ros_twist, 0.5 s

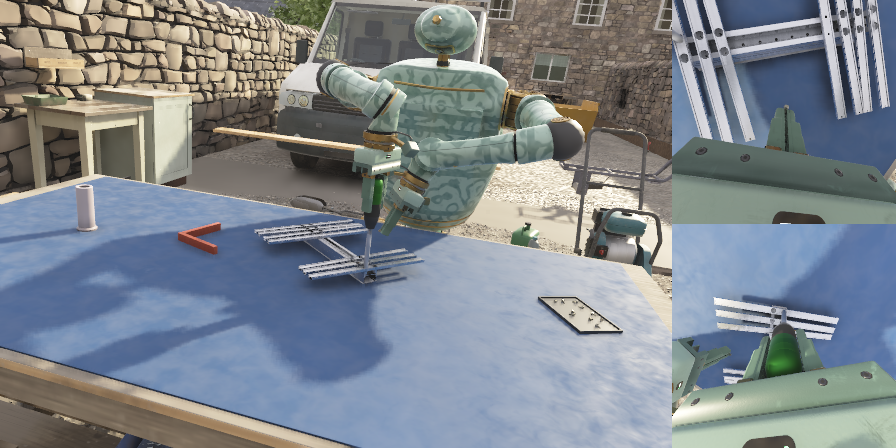R 616 -23 181, 0 0 -100, 96 -29 0, 34. L 439 -28 73, 16 -36 -92, -89 -46 3, 2. Base. Camera 1591 231 457, -90 -31 -31, -35 93 9

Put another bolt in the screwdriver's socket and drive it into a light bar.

right_twist: {linear: {x: 0.000, y: 0.000, z: 0.000}, angular: {x: 0.00, y: 0.00, z: 0.00}}
right_gripper: {position: 0.024}
left_twist: {linear: {x: 0.146, y: -0.168, z: -0.006}, angular: {x: -0.52, y: -0.29, z: -0.09}}
left_gripper: {position: 0.000}
cmd_vel: {linear: {x: 0.000, y: 0.000}, angular: {z: 0.000}}
